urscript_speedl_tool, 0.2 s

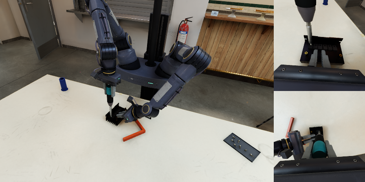R -113 465 631, 0 100 0, -87 0 49, 33. L -63 625 639, -72 57 40, 49 1 87, 11. Base. Camera 1420, 3 57 82, 100 -6 0

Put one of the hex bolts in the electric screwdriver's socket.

speedl(in_tool([0.000, 0.000, 0.005, 0.00, 0.00, 0.00]), a=5) # right
rq_move(200) # right
speedl(in_tool([0.000, 0.000, 0.000, 0.00, 0.00, 0.00]), a=5) # left
rq_move(230) # left
set_base([0.000, 0.000, 0.00])
